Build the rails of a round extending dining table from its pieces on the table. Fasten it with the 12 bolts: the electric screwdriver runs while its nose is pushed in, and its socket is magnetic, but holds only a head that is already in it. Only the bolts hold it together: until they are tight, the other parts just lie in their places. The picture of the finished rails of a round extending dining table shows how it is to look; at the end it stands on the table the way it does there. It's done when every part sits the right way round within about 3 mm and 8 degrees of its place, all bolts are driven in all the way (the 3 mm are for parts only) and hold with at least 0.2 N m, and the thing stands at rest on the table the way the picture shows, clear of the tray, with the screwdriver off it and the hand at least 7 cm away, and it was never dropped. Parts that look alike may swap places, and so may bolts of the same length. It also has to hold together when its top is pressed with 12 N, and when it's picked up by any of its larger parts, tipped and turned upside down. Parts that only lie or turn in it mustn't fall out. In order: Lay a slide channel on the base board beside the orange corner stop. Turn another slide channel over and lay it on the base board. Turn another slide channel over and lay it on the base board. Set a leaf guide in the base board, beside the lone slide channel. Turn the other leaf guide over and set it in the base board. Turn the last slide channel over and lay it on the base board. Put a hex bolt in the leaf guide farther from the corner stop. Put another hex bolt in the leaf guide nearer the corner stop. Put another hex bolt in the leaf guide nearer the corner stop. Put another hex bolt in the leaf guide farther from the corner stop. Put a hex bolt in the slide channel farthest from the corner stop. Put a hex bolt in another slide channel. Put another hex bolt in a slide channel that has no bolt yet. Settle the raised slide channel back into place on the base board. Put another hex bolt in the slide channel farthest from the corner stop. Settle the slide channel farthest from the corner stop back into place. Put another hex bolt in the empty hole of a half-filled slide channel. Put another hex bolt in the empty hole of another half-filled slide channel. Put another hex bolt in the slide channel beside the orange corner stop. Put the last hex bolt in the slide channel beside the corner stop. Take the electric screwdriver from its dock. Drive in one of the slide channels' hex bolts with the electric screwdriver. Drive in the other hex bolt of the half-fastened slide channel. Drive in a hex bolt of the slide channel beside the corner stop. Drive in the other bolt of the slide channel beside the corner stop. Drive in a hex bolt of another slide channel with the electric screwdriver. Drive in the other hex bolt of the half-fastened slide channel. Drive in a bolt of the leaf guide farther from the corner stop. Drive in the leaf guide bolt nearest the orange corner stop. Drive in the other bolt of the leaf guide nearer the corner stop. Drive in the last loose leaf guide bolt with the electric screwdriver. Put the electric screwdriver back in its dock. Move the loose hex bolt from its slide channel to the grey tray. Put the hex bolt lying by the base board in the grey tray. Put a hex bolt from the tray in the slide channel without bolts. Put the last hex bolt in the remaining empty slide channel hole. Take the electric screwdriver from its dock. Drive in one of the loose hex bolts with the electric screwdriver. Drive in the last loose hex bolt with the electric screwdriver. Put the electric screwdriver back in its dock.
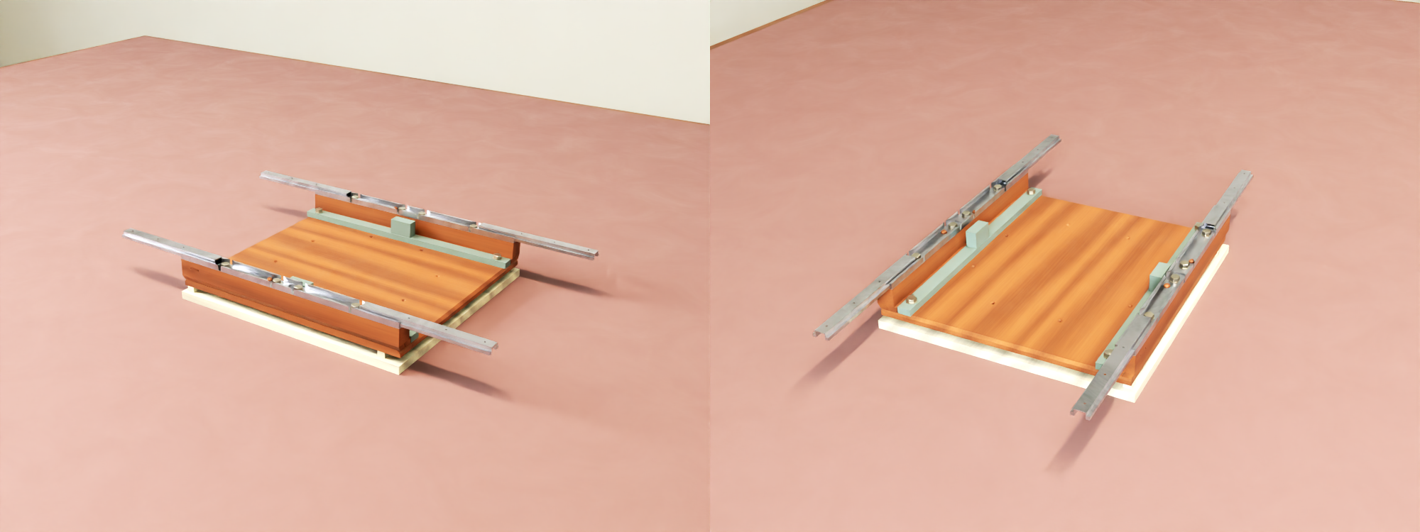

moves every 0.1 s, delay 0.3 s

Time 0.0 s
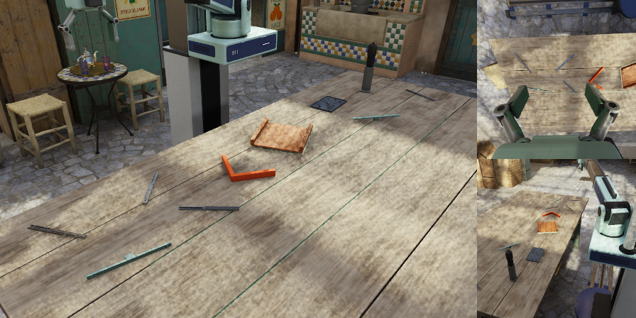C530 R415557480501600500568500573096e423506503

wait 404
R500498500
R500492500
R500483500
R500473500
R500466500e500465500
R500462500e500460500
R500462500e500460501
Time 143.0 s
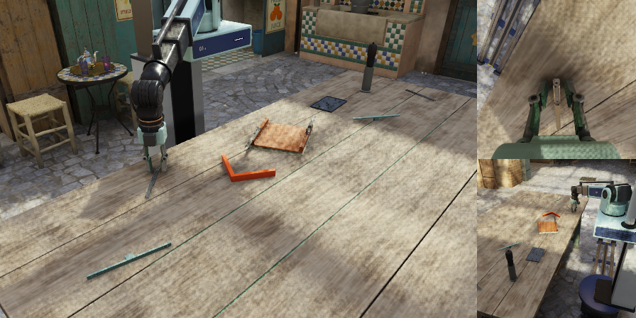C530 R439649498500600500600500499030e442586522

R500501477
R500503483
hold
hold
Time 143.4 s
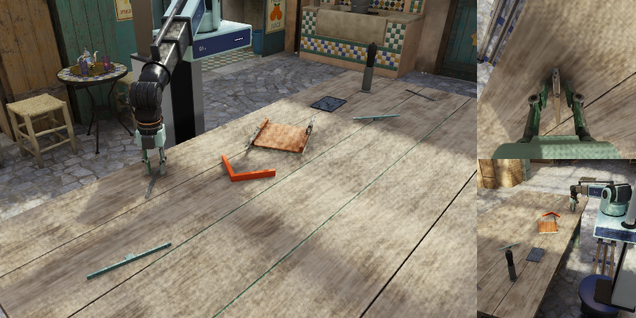C530 R439649492500600500600500499030e442586516

hold
R499500500500500500470
hold
hold
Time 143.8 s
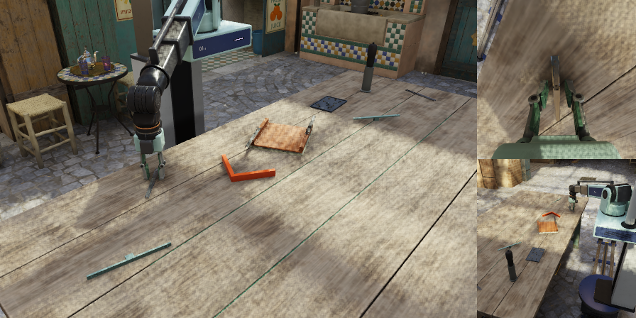C530 R439650488500600500600500499030e442587512

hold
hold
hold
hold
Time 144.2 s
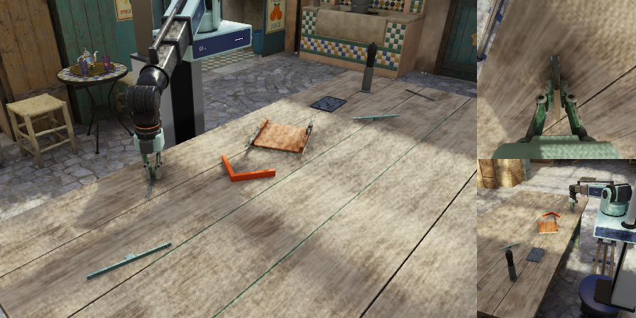C530 R439650488500600500600500499012e442587512

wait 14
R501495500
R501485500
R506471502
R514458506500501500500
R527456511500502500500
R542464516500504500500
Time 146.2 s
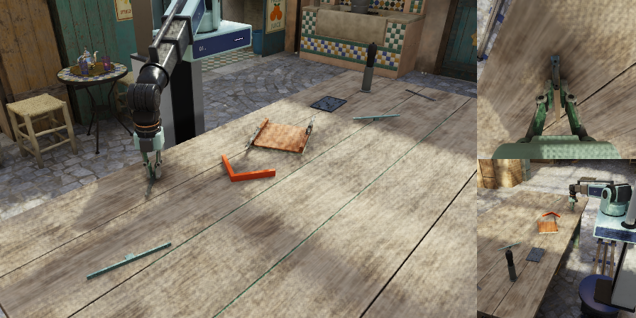C530 R439647488500600500600500499012e442586512

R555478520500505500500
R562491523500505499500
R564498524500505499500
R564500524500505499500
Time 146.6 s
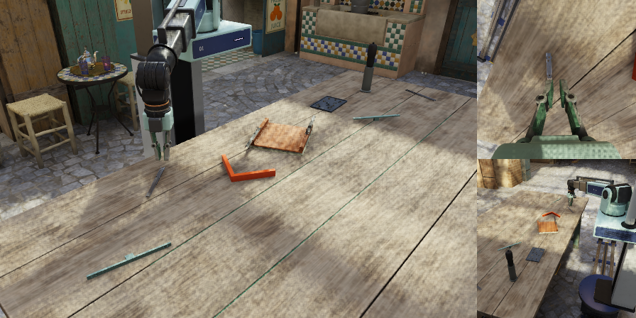C530 R448634492500600500600500496002e448574515

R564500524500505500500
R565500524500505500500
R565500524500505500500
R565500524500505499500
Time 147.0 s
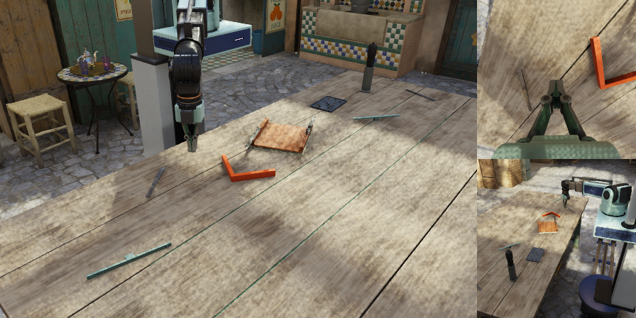C530 R469633499500600500599500490000e466572523

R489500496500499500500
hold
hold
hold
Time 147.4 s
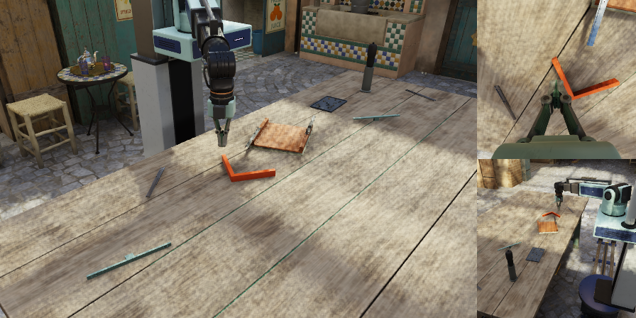C530 R490633507499600500599501485000e484572530

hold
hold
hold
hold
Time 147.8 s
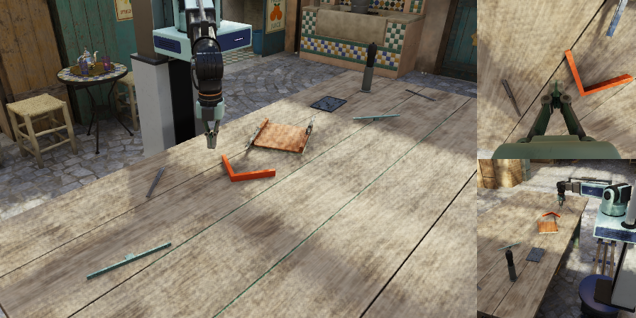C530 R480633503499600500599501487000e477572528

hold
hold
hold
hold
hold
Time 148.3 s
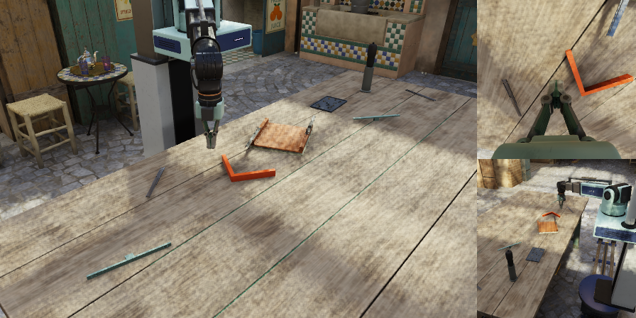C530 R480633503499600500599501487000e477572528

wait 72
R498500499500500500530
R491499497
R481499494
R467499489
R456500484500499500500
R447500480
R443501479500498500500
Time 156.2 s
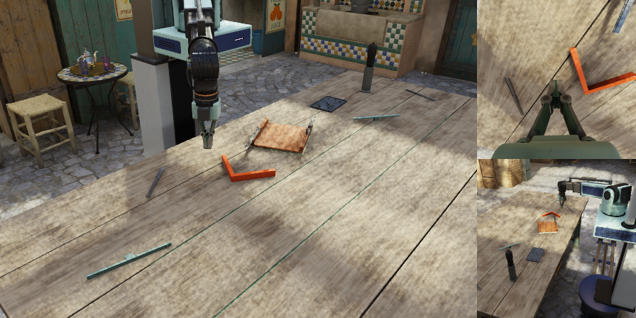C530 R475632502499600500599501487000e473572526

R442501479
R445503480
R452510482500499500500
R462517486
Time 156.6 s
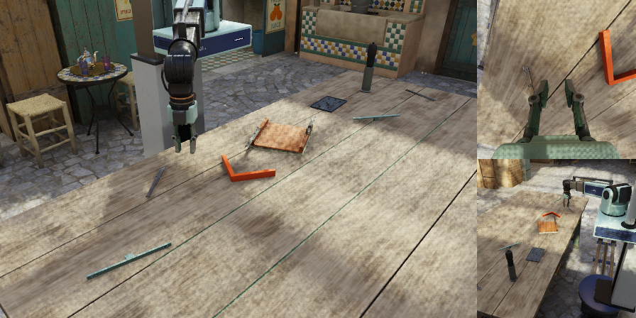C530 R459633496500600500599500489030e462572522

R474524490
R485525495
R493522498
R497517499
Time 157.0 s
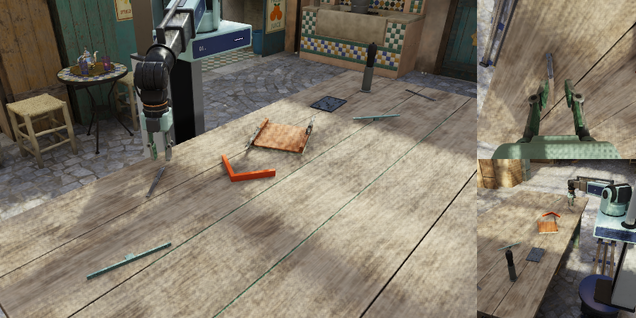C530 R444636490500600500599500490030e447574515

R499511500
hold
hold
hold
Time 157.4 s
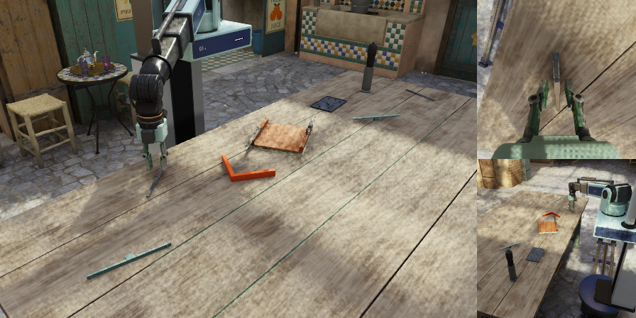C530 R441643489500600500599500490030e444581514

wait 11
R500502500
R500507500
R500512500500499500500
R500514500
R500512500
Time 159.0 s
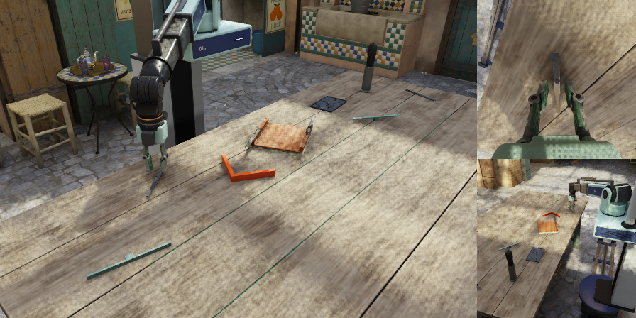C530 R441644489500600500599500490030e444582514

R500509500
R500506499
R500504499
hold
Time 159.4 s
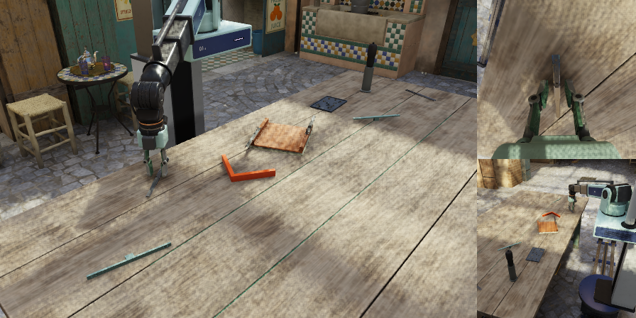C530 R441648489500600500600500491030e444585514

hold
R500500500500500500470
hold
hold
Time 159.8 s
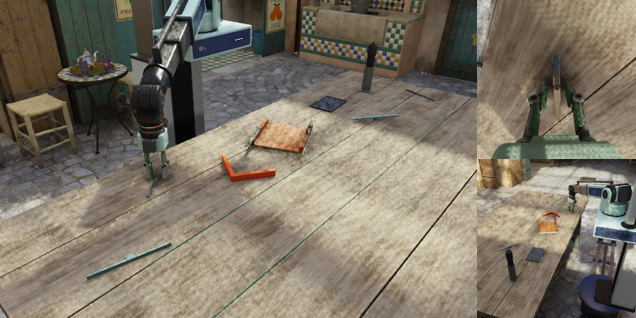C530 R441650489500600500600500491030e444587513

hold
hold
hold
hold
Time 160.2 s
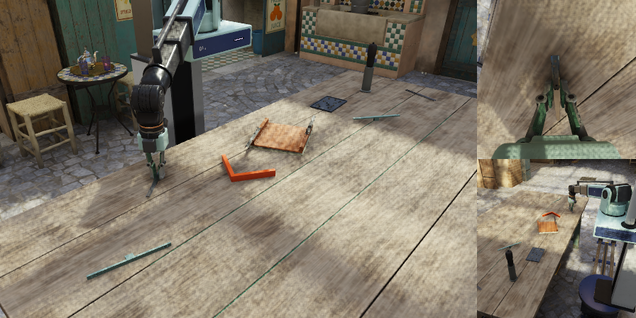C530 R441650489500600500600500491012e444587513

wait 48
R501495500
R501484501
R506470502
R514457506500501500500
R528457511500502500500
R542465516500503500500
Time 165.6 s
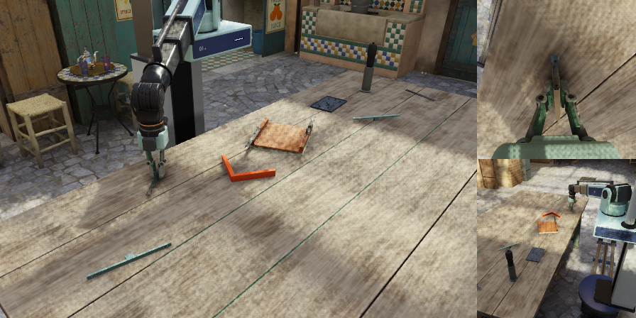C530 R441647489500600500600500491012e444585513

R553478520500503500500
R560489522501503500500
R563496523500504499500
R564499523500504499500
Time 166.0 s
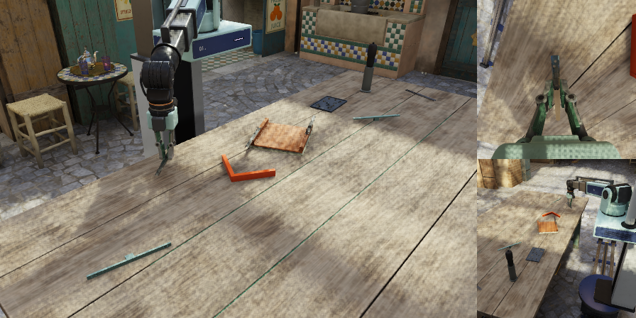C530 R451634493500600499599500488012e450574517

R564501523500504499500
R564501523500504500500
R564501524500504500500
R564501524500504499500
